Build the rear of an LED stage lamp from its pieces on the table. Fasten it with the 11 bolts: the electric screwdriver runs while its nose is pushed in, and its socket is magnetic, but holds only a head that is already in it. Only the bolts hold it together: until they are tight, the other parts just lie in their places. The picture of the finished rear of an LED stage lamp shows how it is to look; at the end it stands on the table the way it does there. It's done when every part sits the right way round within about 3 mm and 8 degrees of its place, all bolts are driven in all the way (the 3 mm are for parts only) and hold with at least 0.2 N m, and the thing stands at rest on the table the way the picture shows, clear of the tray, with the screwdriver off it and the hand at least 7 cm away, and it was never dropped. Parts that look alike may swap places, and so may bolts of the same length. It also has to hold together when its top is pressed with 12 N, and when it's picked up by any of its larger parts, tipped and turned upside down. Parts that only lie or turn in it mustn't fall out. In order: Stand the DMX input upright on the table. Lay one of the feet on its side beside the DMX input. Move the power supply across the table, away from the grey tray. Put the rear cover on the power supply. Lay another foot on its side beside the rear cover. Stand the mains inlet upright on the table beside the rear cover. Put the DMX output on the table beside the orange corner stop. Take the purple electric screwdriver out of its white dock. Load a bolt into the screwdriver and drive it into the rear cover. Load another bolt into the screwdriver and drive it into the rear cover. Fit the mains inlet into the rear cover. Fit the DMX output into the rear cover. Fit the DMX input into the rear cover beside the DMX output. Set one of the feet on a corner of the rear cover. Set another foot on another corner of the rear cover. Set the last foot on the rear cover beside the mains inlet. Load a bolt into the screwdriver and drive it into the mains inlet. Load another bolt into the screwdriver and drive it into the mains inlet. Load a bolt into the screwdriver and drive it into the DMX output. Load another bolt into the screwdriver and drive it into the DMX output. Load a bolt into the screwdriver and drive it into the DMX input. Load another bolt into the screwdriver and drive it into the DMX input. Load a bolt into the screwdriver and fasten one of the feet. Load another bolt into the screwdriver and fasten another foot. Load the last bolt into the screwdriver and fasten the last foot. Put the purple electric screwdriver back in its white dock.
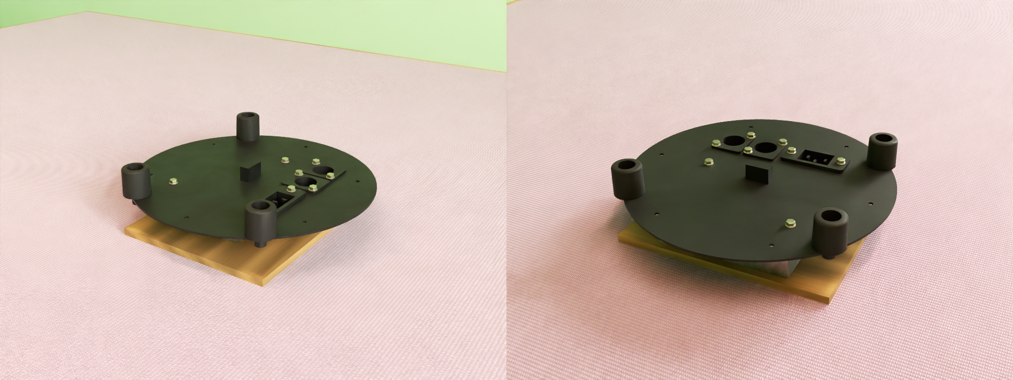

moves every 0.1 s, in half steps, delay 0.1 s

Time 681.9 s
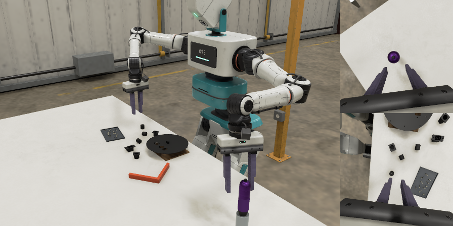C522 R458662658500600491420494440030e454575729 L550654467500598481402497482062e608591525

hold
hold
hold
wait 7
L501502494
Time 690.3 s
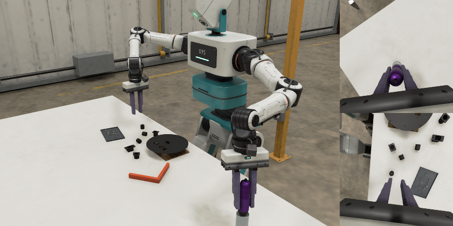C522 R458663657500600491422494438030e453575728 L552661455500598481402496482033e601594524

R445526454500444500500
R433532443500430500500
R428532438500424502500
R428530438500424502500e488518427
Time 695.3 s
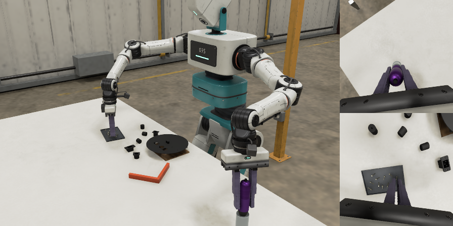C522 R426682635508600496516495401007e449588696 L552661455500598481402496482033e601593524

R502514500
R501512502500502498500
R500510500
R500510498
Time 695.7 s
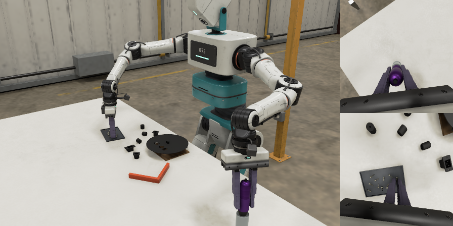C522 R427685635509599495514494401007e449590696 L552661455500598481402496482033e601593524

R500506500
R500506500
hold
R500506500500500500493
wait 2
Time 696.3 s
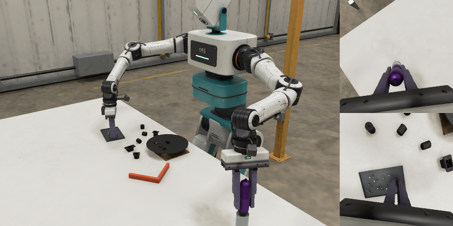C522 R427685635509600496514494401008e449590696 L552661455500598480402496482033e601593524

hold
hold
hold
hold
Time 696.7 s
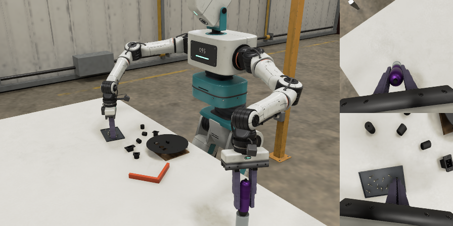C522 R426685635509600495514494401002e449590696 L552661455500598480402496482033e601593524

hold
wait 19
R502500500 L500494500
R502486500 L500478502
R510472500494504499500 L500456502
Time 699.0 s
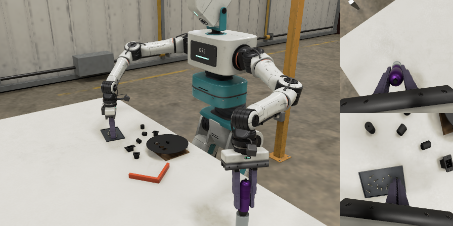C522 R427683635509599495514494401002e449590696 L552658456501598481402497482033e600593524

R529472499479522493500 L498436500
R548482495464538485500 L500426498
R558486491458544480500 L500424500
R564488490455546475500 L499426504
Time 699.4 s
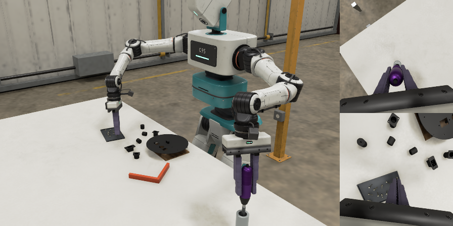C522 R439680634514593466484468407002e450589713 L552643456500598481402497482033e600588523

R568490491456546469500 L496432509
R567488493457544465500 L488444526500504500500
R567486495458542461500 L473468555500510500500
R565484495457540457500 L463488580502516500500
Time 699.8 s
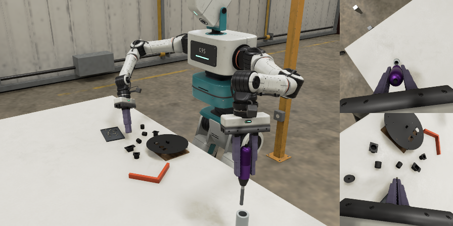C522 R453678632518575436449452429002e456595734 L549633462500598480401497485033e601586524

R564484497460536453500 L458498591502518499500
R563484496462532452500 L458498591504516499500
R559482495464526452500 L459498585504516501500
R556482497466522453500 L463500580504516501500
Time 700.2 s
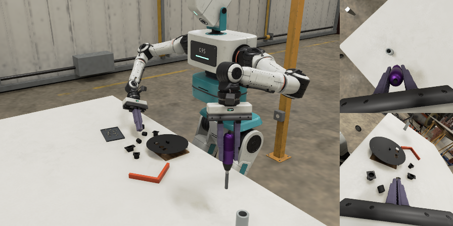C522 R468673630521542412415463462002e466604747 L539633484497598482400497500033e606586524

R558480497464520450500 L462502583502516500500
R558480497463516446500 L458502589502516500500
R549482499468512451500 L458500591502516500500
R539484501476508463500e529536507 L456498590504516501500
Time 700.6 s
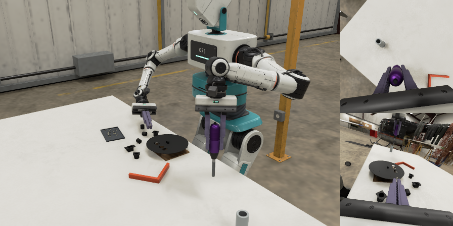C522 R479668630520511403403490479002e477617752 L530633503495598483401497512033e605587524

R524490502485504478500 L457500593502516500500
L457500595502518500500
R502498500 L459498595502518499500e460502495
L459498593502516500500
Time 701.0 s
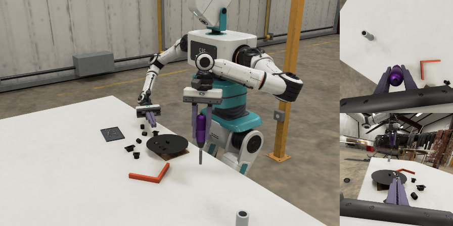C522 R481667631520506402402495480002e479619753 L521633524493599484403497525033e597589523

L459498595502516500500e451494497
L457498595502518500500e445484497
L457498593502518500500e440478500
L458500589502518500500e440474502
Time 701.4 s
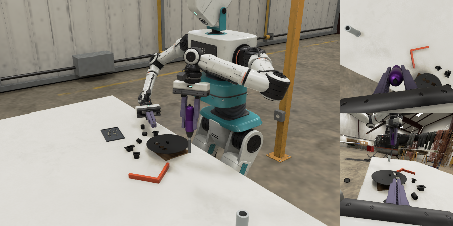C522 R481667631520506402402495480002e479619752 L513633543491599486407497536033e585586523

L458500589502518500500
L458498589500516502500e431474513
Re500498500 L458496589500516502500e428470516
L458498591502518500500
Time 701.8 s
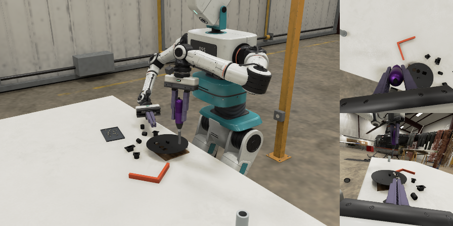C522 R481668631520506402402495480002e479619752 L503634566489599487413497550033e569580525

L458500591502518500500
L456496592500518502500e419480536
L460500591500518502500e425466540
L462500590500516502500
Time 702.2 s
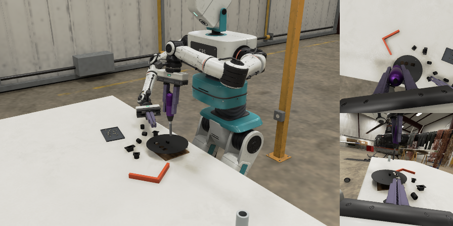C522 R481667631520506402402495480002e479619753 L495634583487598488420497560033e550576533

L463500588501516502500
L461502587502518500500
L458496589500518502500
L460496591500516502500
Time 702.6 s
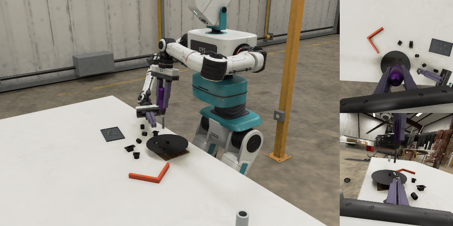C522 R481667631520506402402495480002e479619752 L486634603485598489428497570033e535575546

L459496593500516502500
L457496593500518502500
L460502583500516502500
L468508566500512502500
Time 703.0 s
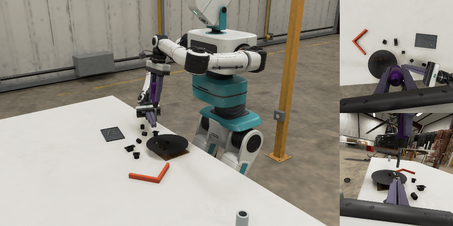C522 R481667631520506402402495480002e479619752 L477635625484598490439498579033e522574563

L481512539501508502500
L495516513
L500512500
hold
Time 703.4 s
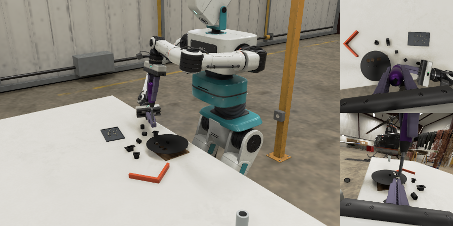C522 R481667631520506402402495480002e479619752 L475637628483598491441496580033e520575567

hold
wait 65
L502498500
L504502501
L508506502
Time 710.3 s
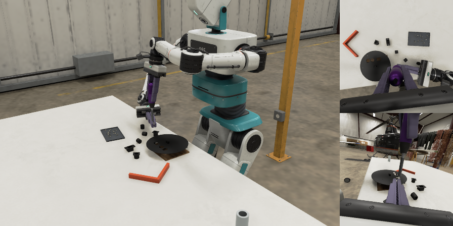C522 R481667631520506402402495480002e479619752 L475637628483598491440496580033e520575567

L508508502
L506506501
L503506503
L501504502
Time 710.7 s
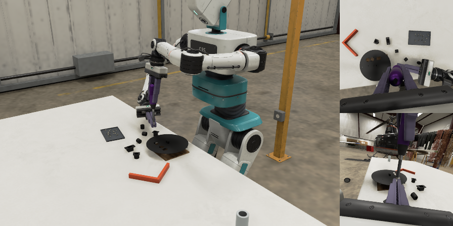C522 R481667631520506402402495480002e479619752 L477640629483598491440496580033e520576566

hold
hold
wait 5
L500502500
L502506500
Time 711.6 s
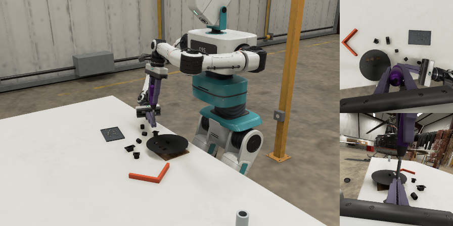C522 R481667631520506402402495480002e479619752 L477640629483598491440497580033e520576566

L502508500
L500508500
L500510500
L500510500
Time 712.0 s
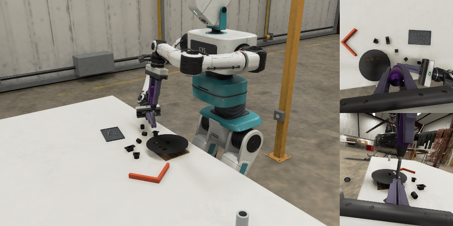C522 R481668631520507402402495480002e479619752 L477641629482598492440496580033e520577566

hold
L501506502
hold
hold
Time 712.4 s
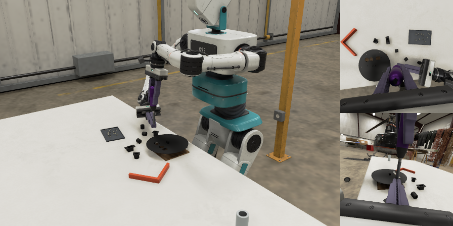C522 R481668631520507402402495480002e479618752 L477642629483598491440497580033e520577567

hold
hold
L500502500
L500498500
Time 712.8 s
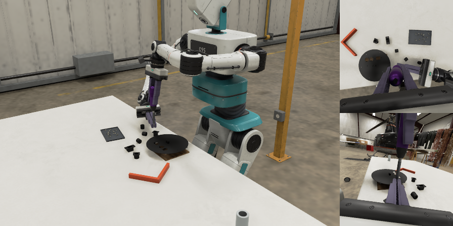C522 R481668631520507402402495480002e479619752 L477641629483598491440497580033e520577567

L500496500
L502496500
hold
hold
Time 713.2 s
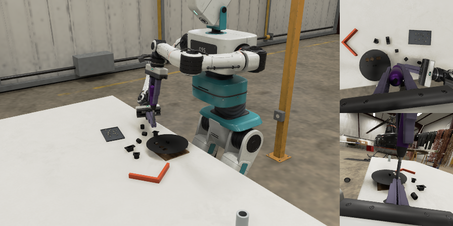C522 R481667631520506402402495480001e479619752 L477640629483598491440497580033e520576566

hold
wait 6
R500500500500500500514
R500500500500500500511
hold
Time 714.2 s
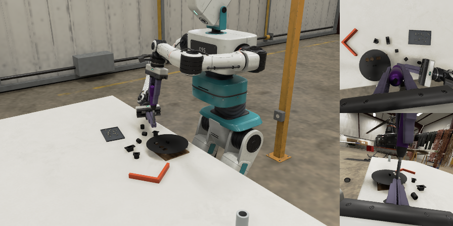C522 R481667631520506402402495480001e479619752 L477641629482598491440497580033e520577566

R500500502
hold
R499502504
R498504510
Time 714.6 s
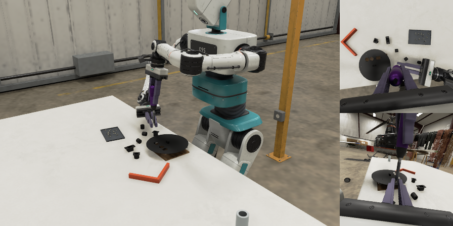C522 R481667631520506402402495480012e479618752 L477641629483598492440496580033e520577566

R496506516
R497506520
R498504516
hold
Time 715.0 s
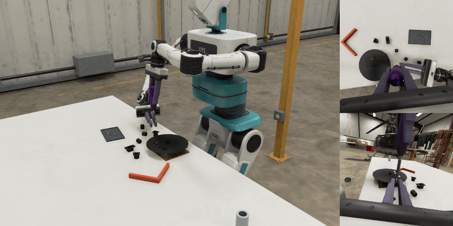C522 R480668635520506402402495480012e480617754 L477641629483598491440496580033e520577566

hold
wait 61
R498502501500500500496 L503498495
R491502510503500507500 L511500478
R482502516506498520500 L522500458
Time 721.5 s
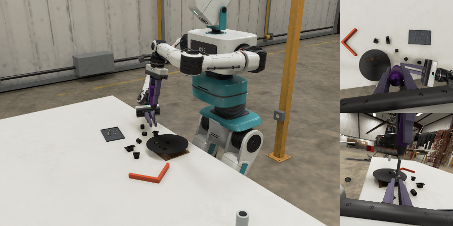C522 R479669635520506402402494480012e479617754 L478641628483598491441496580033e521577564

R471506510513490542505 L533502438
R461510501520484562500 L540502427
R455512498523480569500 L540504425
R453512499523476569500 L542504426499500498500
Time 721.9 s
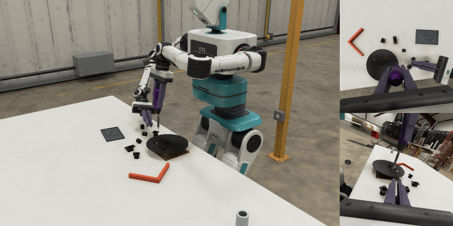C522 R472672637523528407416457466008e475609754 L486642612482598492441496580033e531578550

R453510499526470566500 L544504426
R455510500526466564500 L542504426
R455510500525462561500 L540506427
R452508501527458560500 L536508435
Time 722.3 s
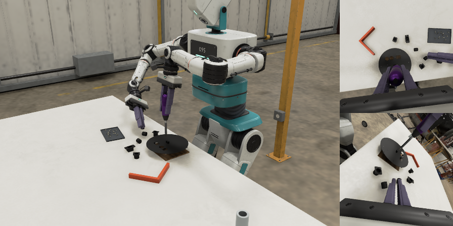C522 R461675637524556421456433439007e467602749 L495643595483598492441496580033e545579536

R450508503528454556500 L525514455
R450508505529450552500 L514520475
R450508505530446548500 L504520491
R450508505531444544500 L500514498
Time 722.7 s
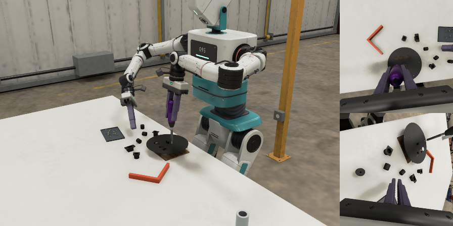C522 R448677639522580445511442419007e459600738 L499648589483598491441497580033e552582532

R452506505532442538500 L502508500
R454504503533440535500e466482426
R454502503532438530500 Le500496500
R453502505533438526500
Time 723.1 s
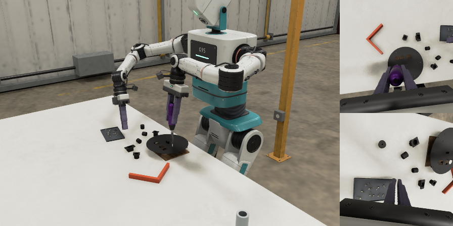C522 R437677640518594472555467424007e452596722 L499649589483598491441497580033e552582532

R460506505536436521500
R466512504533444516500
R475518500520466509500
R484526498507488504500
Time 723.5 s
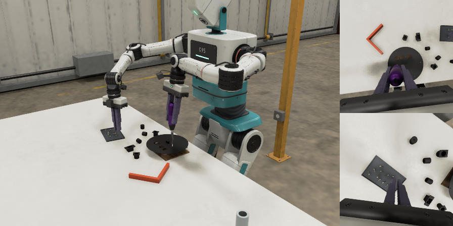C522 R426678639510599504588493452007e450594706 L499649588483598491441497580033e552582532

R494524499
R500518500
R500510500500500500500
hold
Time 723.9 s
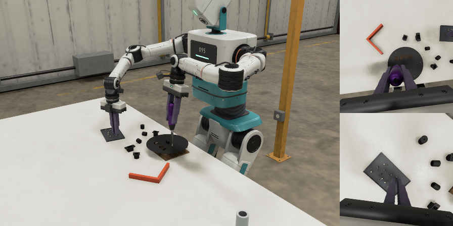C522 R425682639509599504588494453007e450596704 L499649589483598491441497580033e552582532

hold
hold
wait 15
L500500502
L498502501
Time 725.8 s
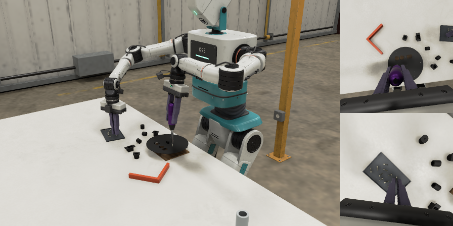C522 R425682639509599504588494453007e450596704 L499649589483598491441497580033e552582532

L497504503
L499506504
L500506502
L500504500
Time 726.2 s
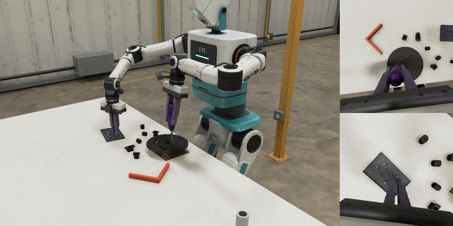C522 R425682639509599504588494453007e450596704 L499651589483598491440497580033e552583532

L500502500
hold
hold
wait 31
L500502500
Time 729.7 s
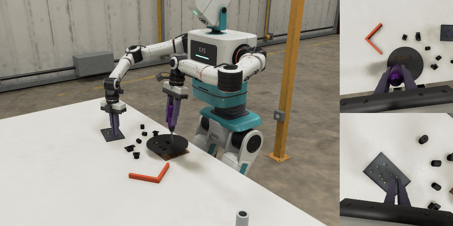C522 R425682639509599504588494453007e450596704 L499651589483598491440497580033e552583532

L500506500
L500506500
L502504500
hold
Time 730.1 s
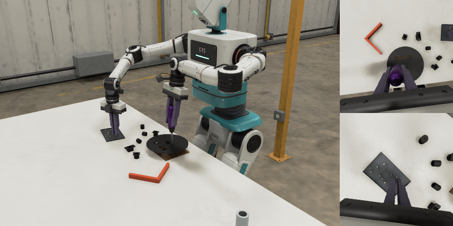C522 R425682639509599504588494453007e450596704 L499652589483598491440497580033e552584532

L500504500
hold
hold
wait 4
L500508502
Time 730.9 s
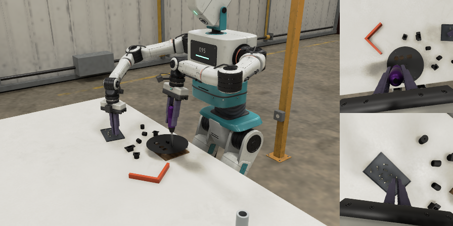C522 R426682639509599504588494453007e450596704 L499652589483598491440497580033e552584533

L501512502
L502514500
L500512500
hold
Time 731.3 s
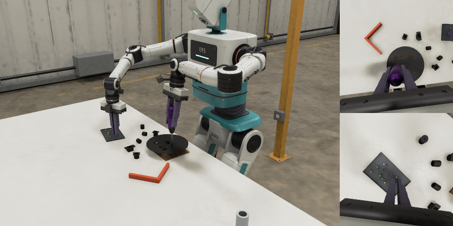C522 R426682639509599504588494453007e450596704 L499653589483598491440497580033e551584533

hold
hold
L502510500
hold
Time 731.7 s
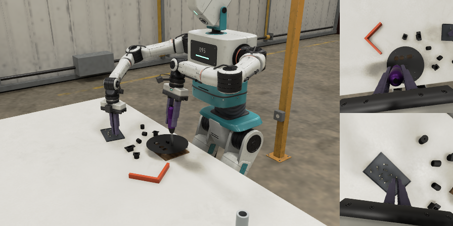C522 R426682639509599504588494453007e450596704 L499653589483598491440497580033e551584533

L501510502
hold
hold
L500510500
